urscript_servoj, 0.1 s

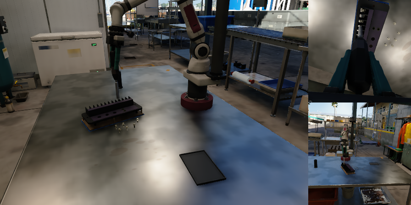R joints 7 16 98 -12 65 -50, 419 -32 241, 17 7 -98, -37 93 0, 33. Camera 518 965 480, -25 -88 -40, -96 29 -2
servoj([0.1289, 0.2843, 1.7184, -0.2012, 1.1431, -0.8759])
rq_move(151)

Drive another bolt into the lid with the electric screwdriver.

servoj([0.1280, 0.2877, 1.7247, -0.1987, 1.1315, -0.8724])
rq_move(255)
